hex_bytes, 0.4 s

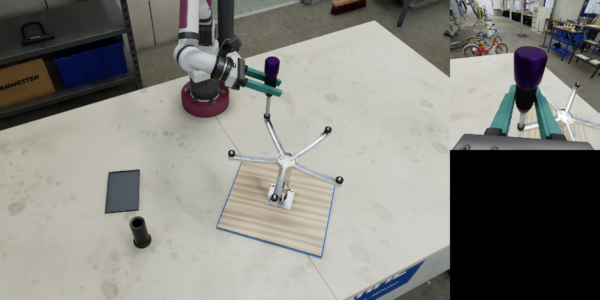R 134 706 837, 93 37 -3, -3 0 -100, 31. Camera 1014, 0 75 66, 100 0 0

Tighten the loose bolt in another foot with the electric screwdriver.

9938C695B7E980D80CFF9
